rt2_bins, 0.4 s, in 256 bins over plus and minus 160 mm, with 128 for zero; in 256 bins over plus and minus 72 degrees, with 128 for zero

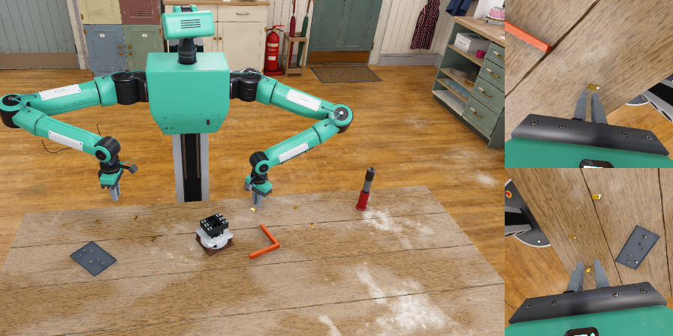R 398 -295 167, 0 0 -100, 98 -22 0, 20. L 348 261 40, 0 0 -100, -77 -64 0, 10. Base. Camera 1636 -33 1166, -80 16 -58, 16 99 5

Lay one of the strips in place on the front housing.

0 105 88 83 128 128 100 209 128 128 128 128 128 128 232 128 128 128
